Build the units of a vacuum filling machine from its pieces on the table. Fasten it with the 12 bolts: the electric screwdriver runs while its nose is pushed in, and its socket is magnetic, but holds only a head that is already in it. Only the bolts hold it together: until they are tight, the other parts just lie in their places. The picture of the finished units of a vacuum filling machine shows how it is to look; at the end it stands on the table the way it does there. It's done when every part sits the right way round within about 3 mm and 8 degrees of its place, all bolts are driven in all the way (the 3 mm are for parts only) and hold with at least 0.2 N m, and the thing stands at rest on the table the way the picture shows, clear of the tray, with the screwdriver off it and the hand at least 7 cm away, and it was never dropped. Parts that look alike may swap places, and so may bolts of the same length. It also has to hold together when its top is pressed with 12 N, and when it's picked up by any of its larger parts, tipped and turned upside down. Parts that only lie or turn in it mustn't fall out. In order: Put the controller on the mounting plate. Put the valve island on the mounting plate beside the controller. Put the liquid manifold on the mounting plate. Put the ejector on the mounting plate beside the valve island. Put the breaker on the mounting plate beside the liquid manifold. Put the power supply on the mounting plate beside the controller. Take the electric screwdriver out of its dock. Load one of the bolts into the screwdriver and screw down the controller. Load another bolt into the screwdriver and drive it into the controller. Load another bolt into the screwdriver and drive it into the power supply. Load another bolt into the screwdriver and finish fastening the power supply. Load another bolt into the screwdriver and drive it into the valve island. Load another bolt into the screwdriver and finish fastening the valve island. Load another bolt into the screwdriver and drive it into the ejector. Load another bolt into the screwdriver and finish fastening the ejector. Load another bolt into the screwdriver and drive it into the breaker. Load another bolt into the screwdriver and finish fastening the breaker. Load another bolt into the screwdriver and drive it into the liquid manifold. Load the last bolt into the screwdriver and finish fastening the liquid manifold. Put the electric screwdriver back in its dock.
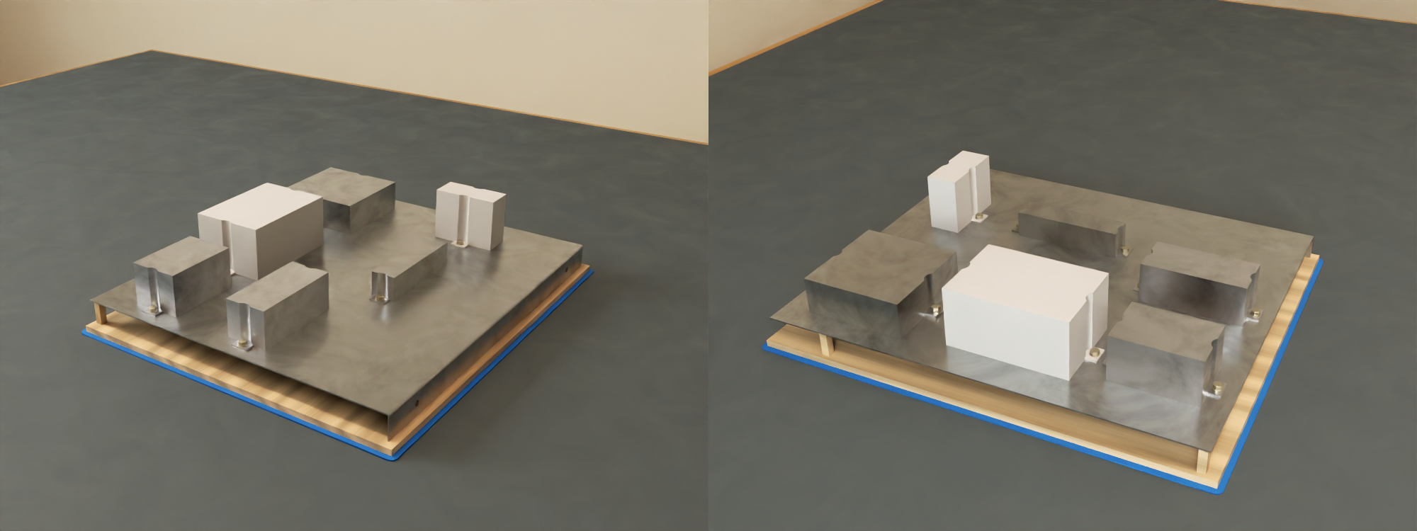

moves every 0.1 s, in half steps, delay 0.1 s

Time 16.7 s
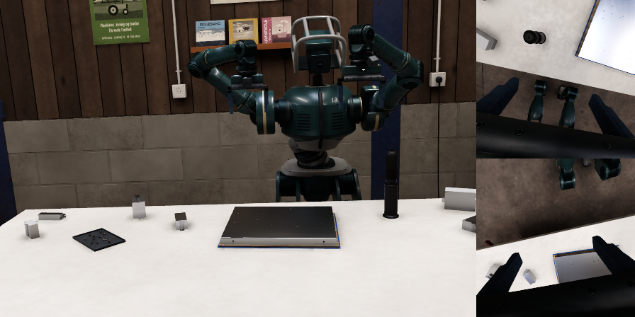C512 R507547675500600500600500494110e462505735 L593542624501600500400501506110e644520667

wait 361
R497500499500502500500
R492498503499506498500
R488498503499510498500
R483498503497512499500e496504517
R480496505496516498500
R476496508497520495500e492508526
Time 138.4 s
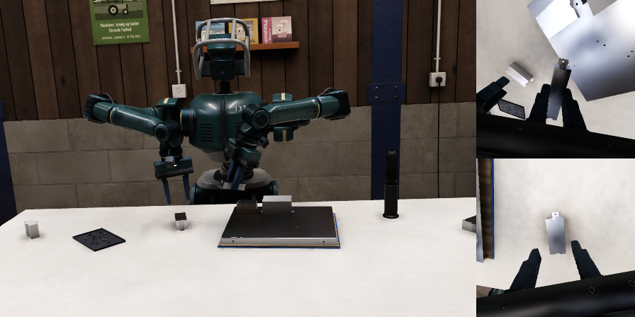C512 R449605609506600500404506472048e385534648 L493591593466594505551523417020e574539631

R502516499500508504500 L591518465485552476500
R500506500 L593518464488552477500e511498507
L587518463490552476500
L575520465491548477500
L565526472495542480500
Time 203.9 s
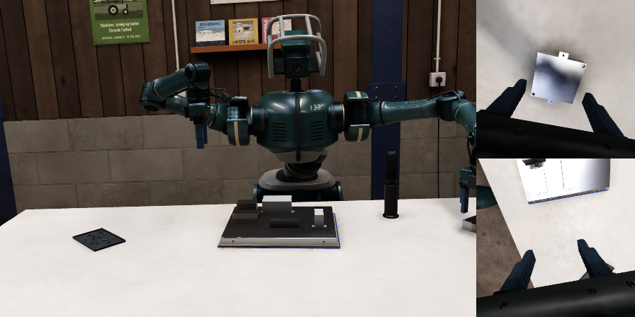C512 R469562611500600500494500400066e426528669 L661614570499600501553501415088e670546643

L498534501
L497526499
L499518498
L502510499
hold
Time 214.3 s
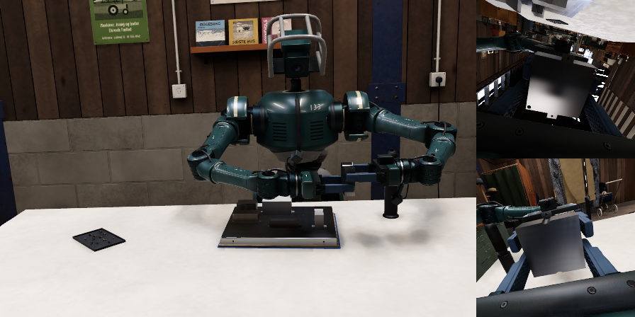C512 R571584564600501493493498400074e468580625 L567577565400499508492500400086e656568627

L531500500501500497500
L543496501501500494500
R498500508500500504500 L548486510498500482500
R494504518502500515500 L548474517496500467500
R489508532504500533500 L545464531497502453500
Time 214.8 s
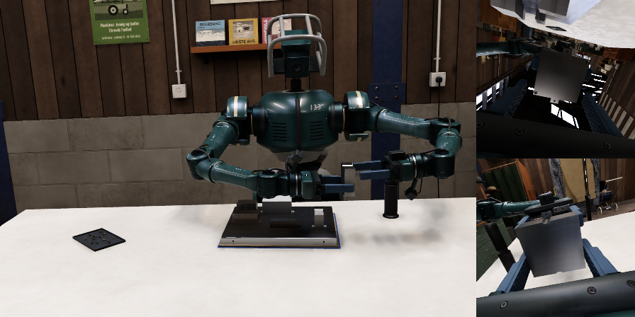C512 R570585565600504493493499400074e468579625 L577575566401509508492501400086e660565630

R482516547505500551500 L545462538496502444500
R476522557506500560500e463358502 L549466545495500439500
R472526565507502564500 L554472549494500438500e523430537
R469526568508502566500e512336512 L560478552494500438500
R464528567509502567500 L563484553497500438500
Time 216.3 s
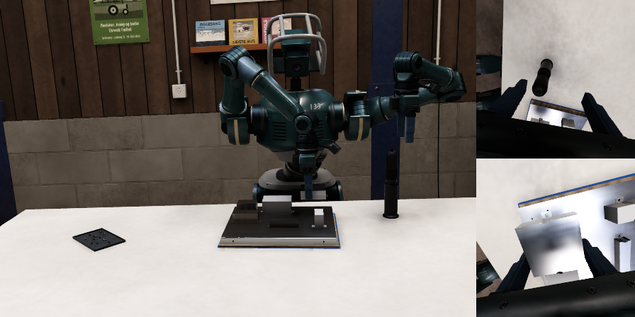C512 R548603607501600500487500401074e498503639 L619563600498600500494500400086e671531650

R502530499500500500500e503520482 L500500500502500499500
R503518501
R503506501e493510493
hold
hold
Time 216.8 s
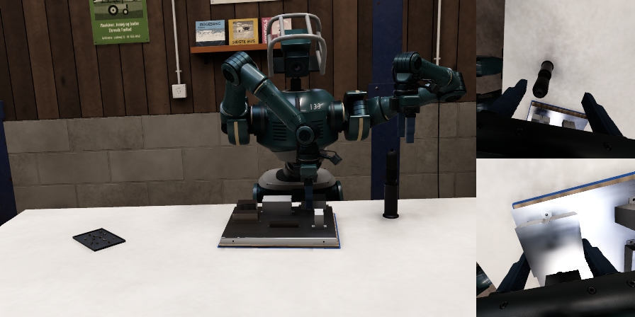C512 R548611607500600501487501401074e500507635 L619563601500600501494501400086e671531650

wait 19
R500498500
R500500500
R500504500
R500510500
R500514500
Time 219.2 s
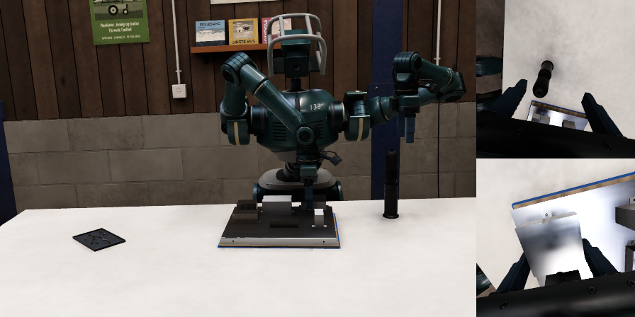C512 R548611607500600501487501401074e499508635 L619563601500600501494501400086e671531650

R500512500e495510491
R500510500
R500506500e489512490
R501506502
R503504501
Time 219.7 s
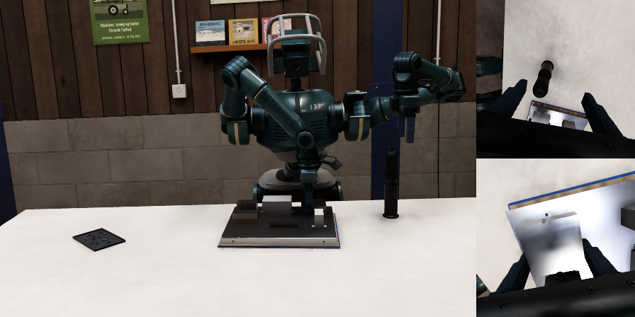C512 R548615607500600501487501401074e499510632 L619563601500600501494501400086e671531650

R501504502
R500502500
L500500500
hold
R502500499502500499500
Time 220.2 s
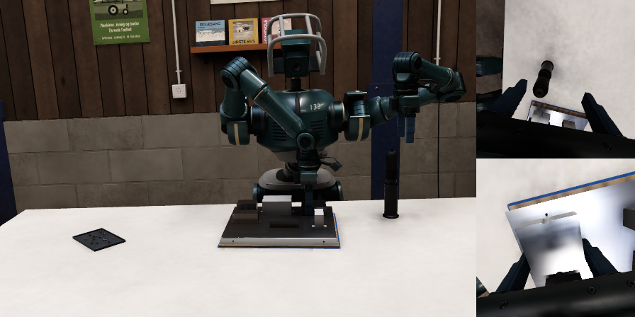C512 R548615608500600501487501401074e499511632 L619563601500600501494501400086e671531650

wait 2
L500500500
hold
R502500499499500498514
R502500499499500498512
R500500500
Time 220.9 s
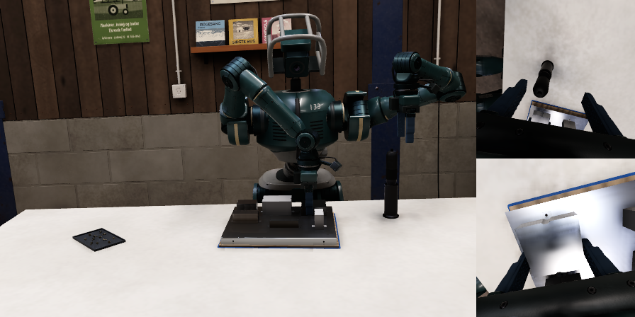C512 R549615607500600500487500401076e499511632 L619563601500600501494501400086e671531650

hold
R498498501
R500488500
R501474502
R501458502
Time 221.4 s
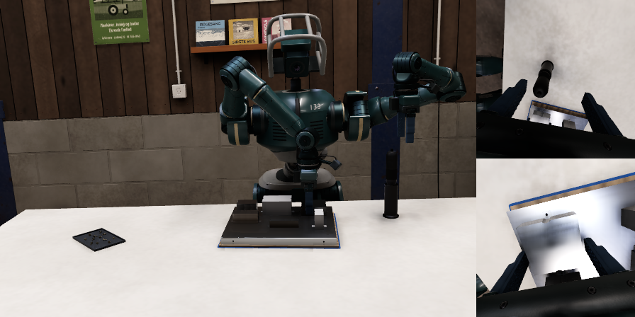C512 R549614607501600501487501401086e498511632 L619563601500600501494501400086e671531650

R498450501
R500460500
R500474500
hold
hold
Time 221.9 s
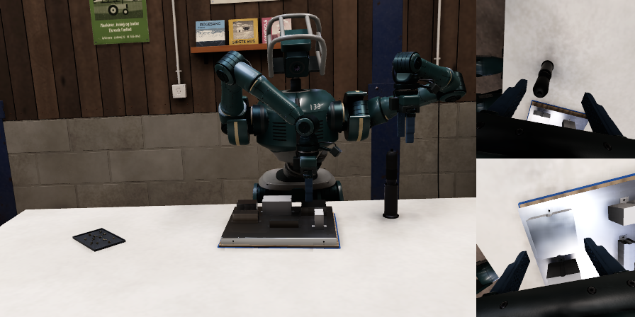C512 R549604608501600500487501401086e495506635 L619563601500600501494501400086e671531650

hold
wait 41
L497500502500502500496
L493498507500504500500
L484498512500508500481e498490504
L475496520500514500500
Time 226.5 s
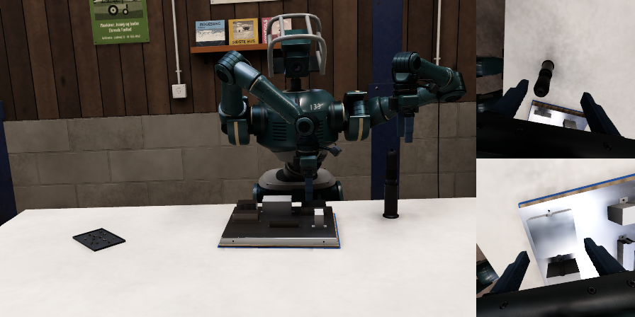C512 R549604608500600500487501401086e494506635 L619563601500600501493501400082e671531650

R500498500 L471498525500518500479
L472502527500518500500
L478510521500514500500
L487520513500508500500
L496522505500504500500
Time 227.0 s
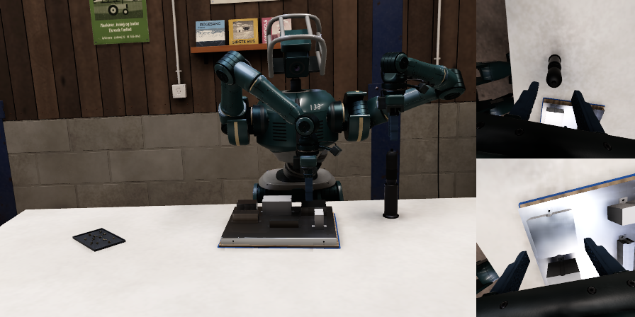C512 R549604608501600500487501401086e494506636 L612563607500600501479501402052e670529649

L500516500
L499508498
hold
hold
hold
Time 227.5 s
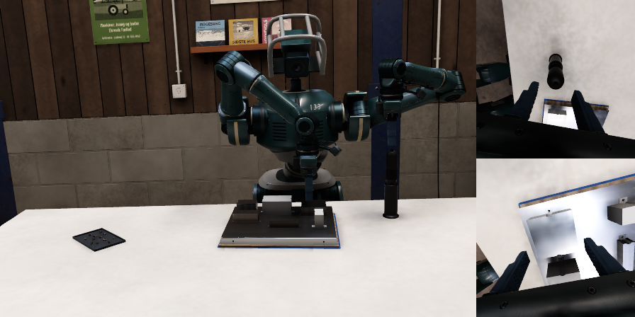C512 R549604608501600500487501401086e494506636 L611567608500600501477501403052e670530649

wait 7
L501508502
L501520502
L502536499
L502550499500500500496
L503558501
L503560501500500500496
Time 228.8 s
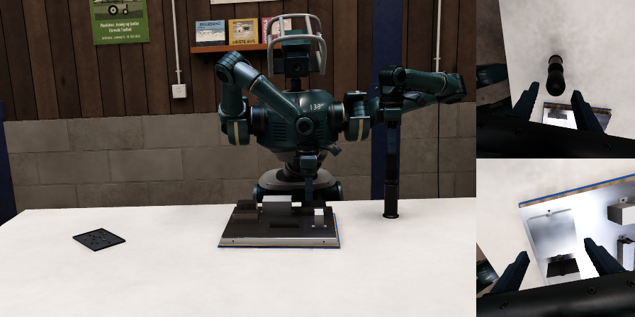C512 R549604608501600500487501401086e494506636 L611574608500600501477501403048e671533649

L502556499e508514505
L499550498
L500540500
L501530502
L500518500
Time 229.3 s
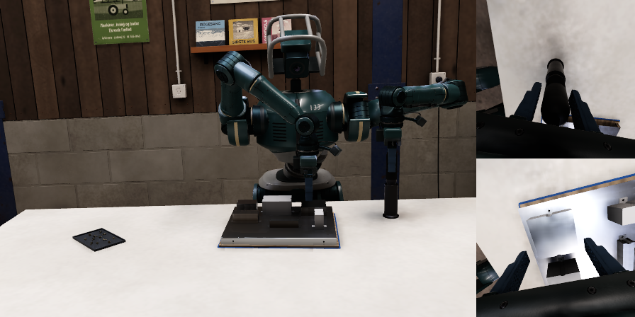C512 R549604608501600500487501401086e494507636 L612588608501600501477501403044e673538650

hold
L500502500
L500500500500500500471
hold
hold
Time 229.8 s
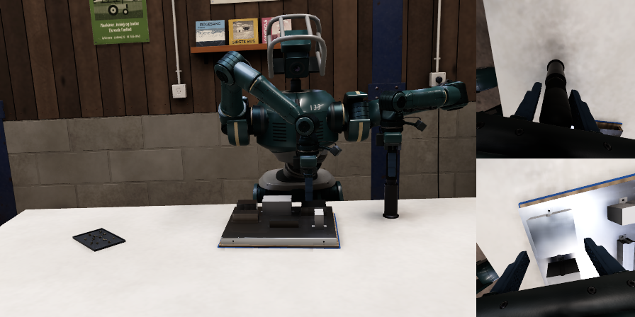C512 R549604608501600500487501401086e494507636 L612590608500600501477501403039e673538650

hold
hold
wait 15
R499488498 L500494500
R497476499 L503484501
R497468499 L503464501
